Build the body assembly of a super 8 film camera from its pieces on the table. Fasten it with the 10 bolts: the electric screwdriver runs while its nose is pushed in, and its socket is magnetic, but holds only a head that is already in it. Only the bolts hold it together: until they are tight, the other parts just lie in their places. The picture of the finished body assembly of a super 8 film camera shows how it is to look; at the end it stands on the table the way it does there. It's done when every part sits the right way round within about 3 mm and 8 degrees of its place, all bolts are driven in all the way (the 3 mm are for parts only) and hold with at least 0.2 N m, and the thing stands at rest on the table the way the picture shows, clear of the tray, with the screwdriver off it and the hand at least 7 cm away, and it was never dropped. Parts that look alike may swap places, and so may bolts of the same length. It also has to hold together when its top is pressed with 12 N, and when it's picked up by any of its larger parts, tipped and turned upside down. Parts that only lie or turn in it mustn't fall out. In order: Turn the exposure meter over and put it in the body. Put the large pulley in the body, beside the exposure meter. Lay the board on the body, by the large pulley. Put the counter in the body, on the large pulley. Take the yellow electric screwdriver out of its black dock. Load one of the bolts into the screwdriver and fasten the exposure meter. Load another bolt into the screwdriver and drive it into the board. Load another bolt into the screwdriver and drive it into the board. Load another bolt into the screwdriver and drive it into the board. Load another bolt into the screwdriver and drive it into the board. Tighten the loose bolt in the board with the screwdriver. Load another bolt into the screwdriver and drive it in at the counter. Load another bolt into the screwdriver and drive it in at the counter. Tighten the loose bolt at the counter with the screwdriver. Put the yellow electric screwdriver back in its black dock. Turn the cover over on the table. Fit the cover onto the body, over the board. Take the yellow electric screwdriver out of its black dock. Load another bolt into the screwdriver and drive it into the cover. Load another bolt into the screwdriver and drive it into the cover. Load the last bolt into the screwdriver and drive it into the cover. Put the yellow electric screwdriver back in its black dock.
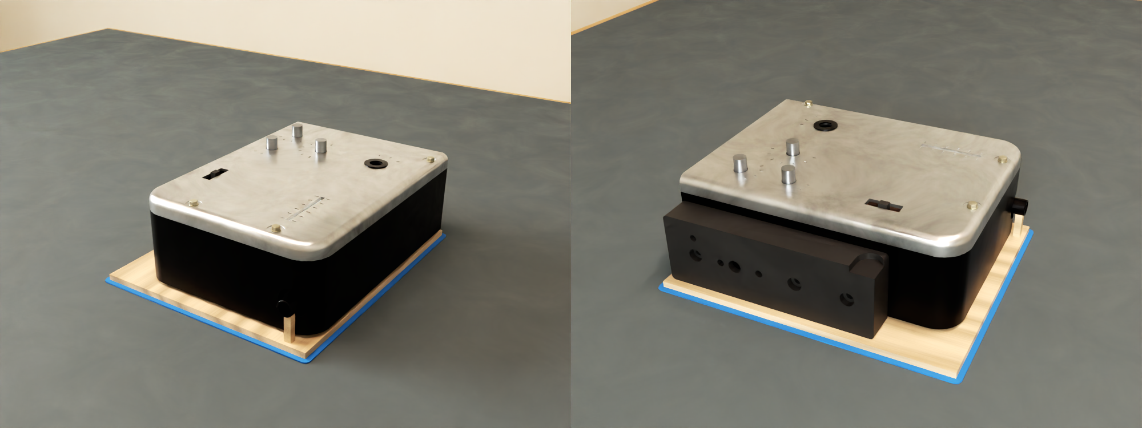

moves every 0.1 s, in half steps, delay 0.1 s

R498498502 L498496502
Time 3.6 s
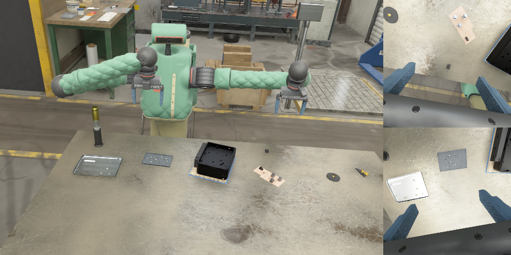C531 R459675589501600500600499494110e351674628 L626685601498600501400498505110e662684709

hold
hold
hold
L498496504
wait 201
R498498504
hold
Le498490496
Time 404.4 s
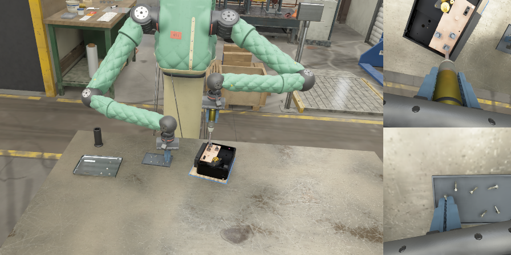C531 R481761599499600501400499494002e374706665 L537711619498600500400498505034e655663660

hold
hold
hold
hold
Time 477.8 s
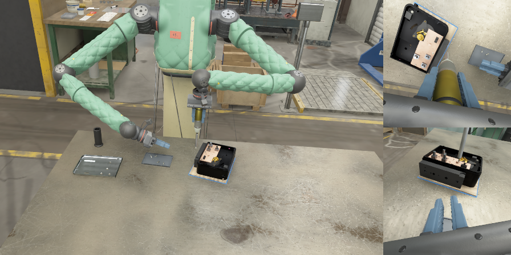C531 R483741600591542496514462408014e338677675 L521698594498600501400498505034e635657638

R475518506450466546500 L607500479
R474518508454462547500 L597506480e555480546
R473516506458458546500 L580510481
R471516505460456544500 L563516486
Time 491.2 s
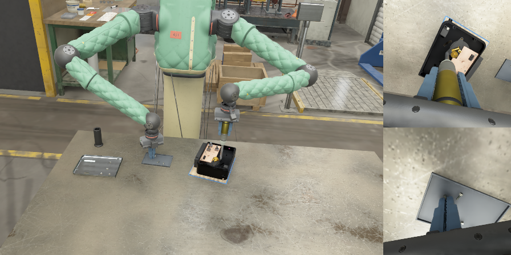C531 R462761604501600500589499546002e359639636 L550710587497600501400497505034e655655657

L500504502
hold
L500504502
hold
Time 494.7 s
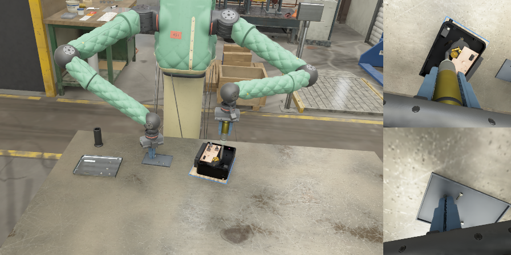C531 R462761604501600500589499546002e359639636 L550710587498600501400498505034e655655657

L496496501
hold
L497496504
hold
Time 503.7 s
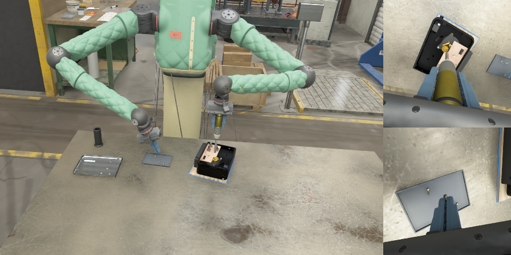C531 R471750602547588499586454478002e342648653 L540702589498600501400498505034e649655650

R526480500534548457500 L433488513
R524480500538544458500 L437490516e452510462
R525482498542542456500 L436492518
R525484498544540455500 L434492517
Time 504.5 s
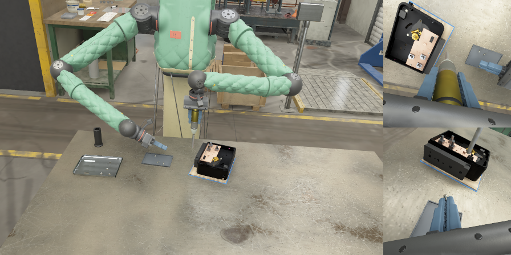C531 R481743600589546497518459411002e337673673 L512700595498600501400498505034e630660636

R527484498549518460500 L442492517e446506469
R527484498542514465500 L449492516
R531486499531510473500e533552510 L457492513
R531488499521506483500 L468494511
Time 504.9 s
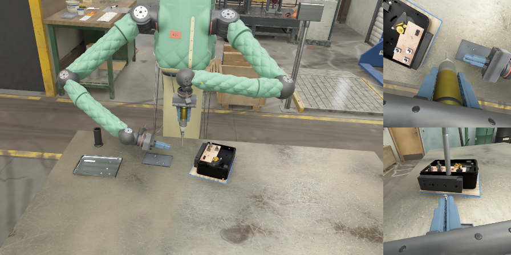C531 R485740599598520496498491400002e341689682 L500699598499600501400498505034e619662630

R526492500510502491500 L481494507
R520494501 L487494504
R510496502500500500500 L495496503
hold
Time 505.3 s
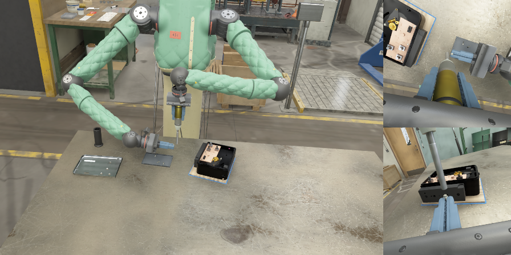C531 R490739599599512495495501400002e345693681 L494699599498600501400498505034e615663628

hold
hold
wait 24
R504498503
R508500501
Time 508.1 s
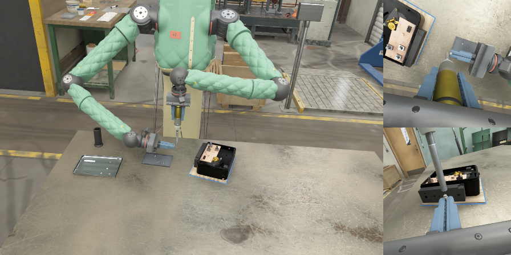C531 R490739599599512495495501400002e345693681 L494699599498600501400498505034e614663628

R514500500
R518498501
R516496501
R512494502
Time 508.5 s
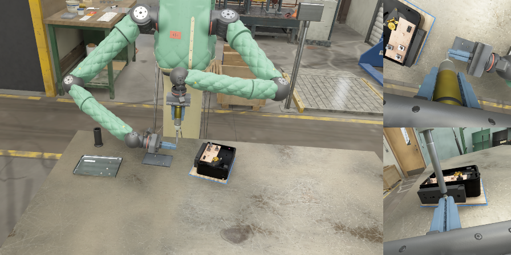C531 R493739599599512495495501400002e346694680 L494699599498600501400498505034e614663628

R506492503
R502490502
R500490502
R500490502
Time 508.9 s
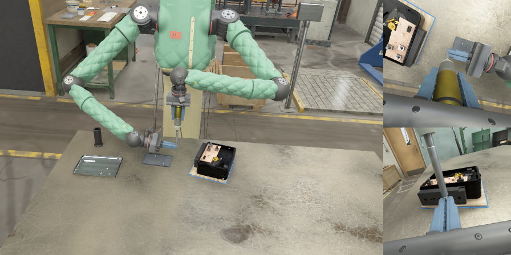C531 R494738599599512495495501400002e347694680 L494699599498600501400498505034e614663628

R502486502
R502484502
R502482502
R502484502
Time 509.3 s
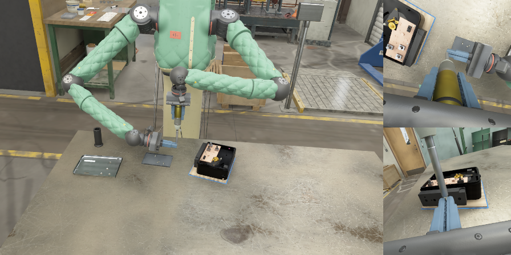C531 R493737599599513495494501400002e346693679 L494698599498600501400498505034e614663627

L502502502
R502490502
hold
hold
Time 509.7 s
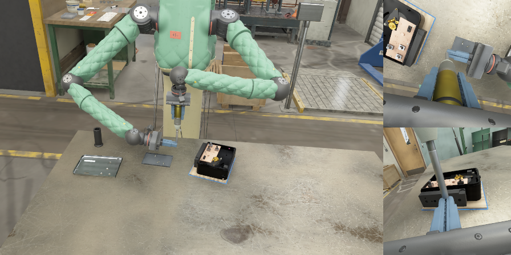C531 R493736599599513495494501400001e345692679 L494698599498600501400498505034e614663627

hold
hold
hold
hold
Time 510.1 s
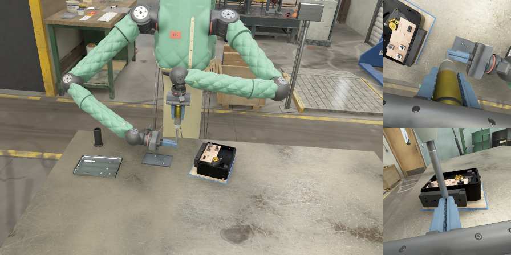C531 R493736599599513495494501400002e345692679 L494698599499600501400498505034e614663627

hold
hold
hold
R504494503500500498514
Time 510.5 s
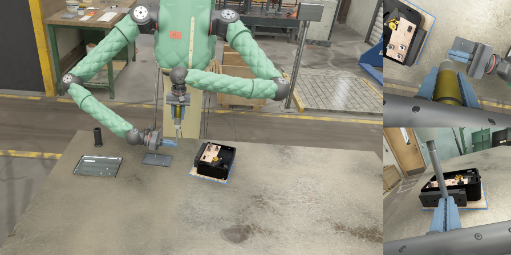C531 R493736599599513495494501400002e345692679 L494698599499600501400499505034e614663627

R504494503500500498512
hold
hold
hold
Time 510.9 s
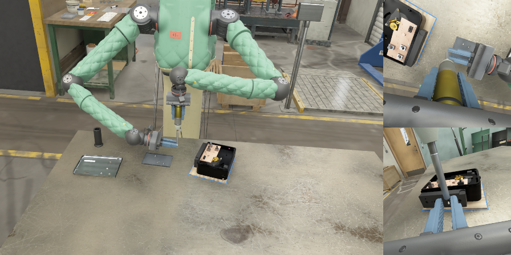C531 R494735599599512494494502400014e345692680 L494699599500600501400499505034e614663627

hold
hold
hold
hold
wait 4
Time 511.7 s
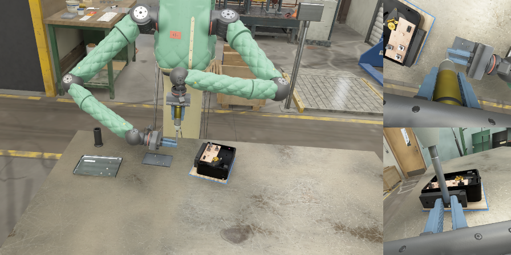C531 R494735599599512495494502400014e346692680 L494699599498600501400498505034e614663628

R502498502
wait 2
R496498501 L508494501
R488498502 L516492501
R471496501 L532492493
R453492500500500502500 L545490485
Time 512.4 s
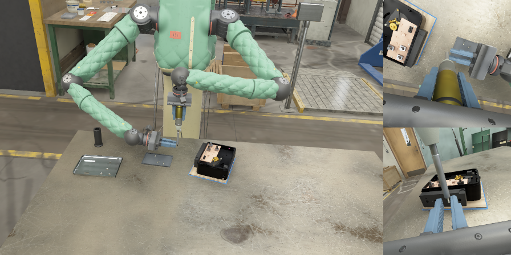C531 R492735599599512495495502400014e345692680 L496699599498600501400498506034e616663628

R434488497499500506500 L561490476
R418482494500500510500e456448507 L576490468
R409478487501500518500 L580492459
R406476478500500524500 L581494451
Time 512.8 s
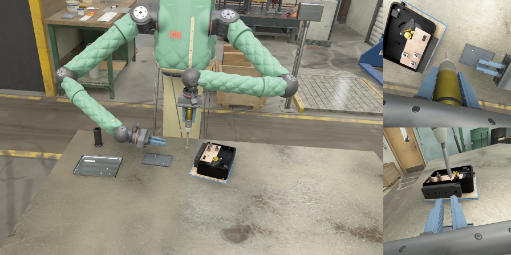C531 R476733598598517494494501400014e337685684 L509698593498600501400498506034e625660633

R403476474501500529500 L582498447e543480523
R401478471503500529500 L584502449
R400480469501500531500 L583502455
R403486474501498533500 L579506463
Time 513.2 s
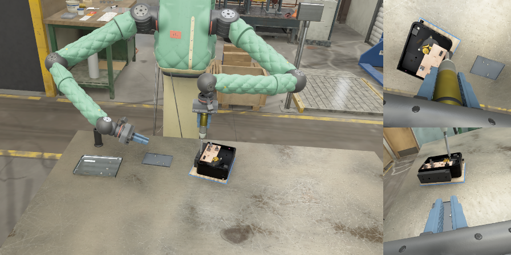C531 R455729591593537494493501400014e326666684 L526699581498600501400498505034e636656639

R405486472501498533500e481428483 L566510470
R406486470503500533500 L553516476e516498513
R400484469503500533500 L533520483
R395482472503500533500 L520520489
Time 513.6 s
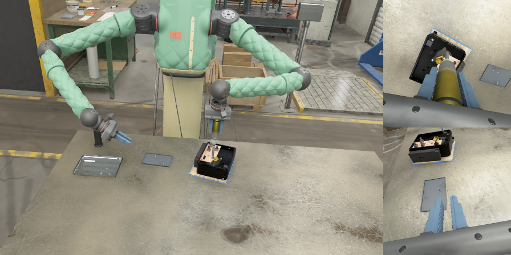C531 R434726585581558495494501400014e320650684 L539702575498600501400498505034e643655644

R394486476501500533500 L509516497
R393486474501500533500 L504504501
R392488476502500535500 L502498502
R395488474502498535500
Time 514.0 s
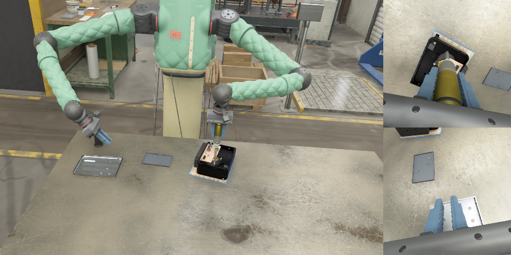C531 R411724579566575496493500400014e316639686 L540706574498600501400498505034e644656646

R397492473501498533500e505470481
R397492473501500533500
R399490473503500533500
R397492473502500535500 L502496502
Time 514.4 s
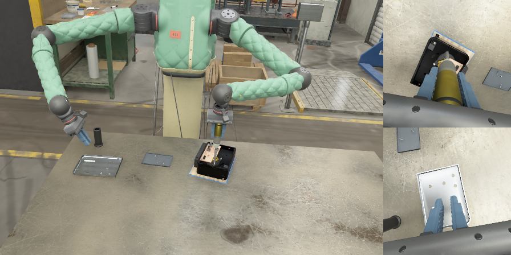C531 R388723573546589497494500400014e315632686 L541706574498600501400498505034e644656646

R395494470500500535500
R391498472500500535500e515486468
R395498470501500533500
R397496471503500533500
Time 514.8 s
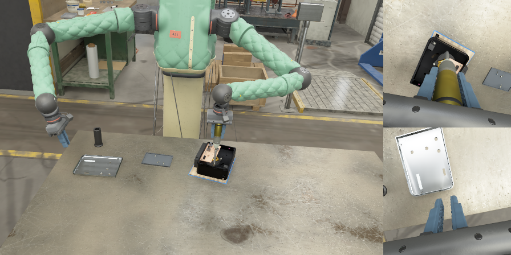C531 R365722566524597498494499400014e315628684 L540706574498600501400498505034e644655646

R413496475503498531500
R426494480502498527500
R445494487499500520500
R464496494500500512500
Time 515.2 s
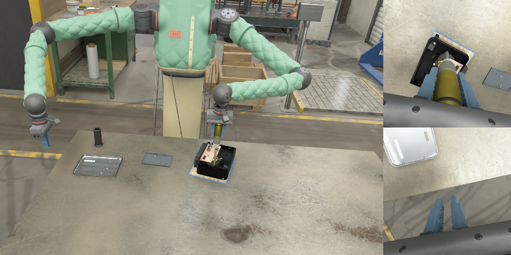C531 R347722561504600500494500400014e317625680 L540706573498600501400498505034e644655646

R484498497
hold
R504496503500500502500
Re512500480
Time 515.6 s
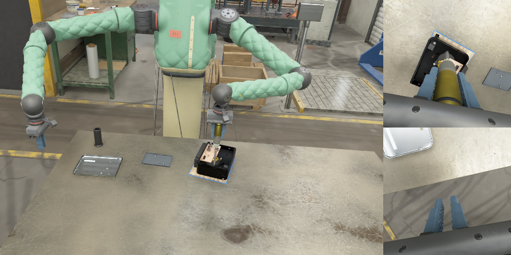C531 R343722560500600500494500400014e317625679 L540706574498600501400498505034e644655646

hold
hold
hold
hold
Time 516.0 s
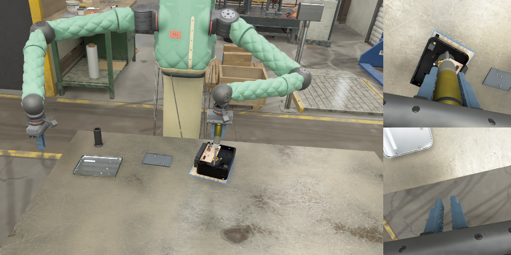C531 R343722560500600500494500400014e317624679 L540706574498600501400498505034e644656646

hold
L502496502
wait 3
R502496502
hold
hold
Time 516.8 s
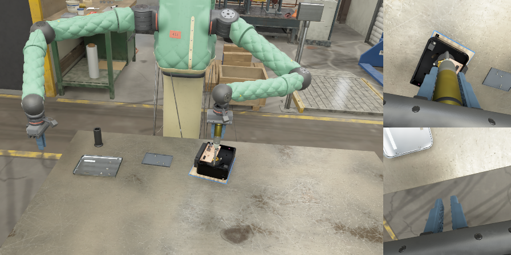C531 R343722560500600500494500400014e317624679 L540706574498600501400498505034e644656646

hold
hold
hold
hold
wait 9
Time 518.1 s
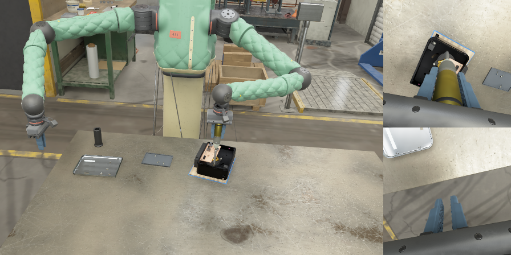C531 R343722560500600500494500400014e317624679 L540706574498600501400498505034e644656646

hold
hold
hold
hold
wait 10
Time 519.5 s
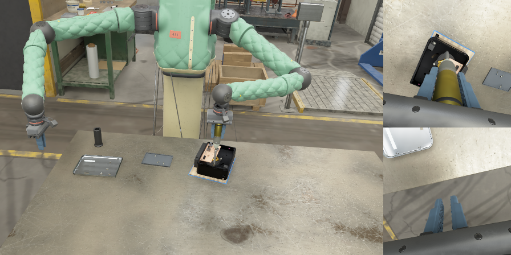C531 R343722560500600500494500400014e317624679 L540706574498600501400498505034e644656646

hold
hold
hold
hold
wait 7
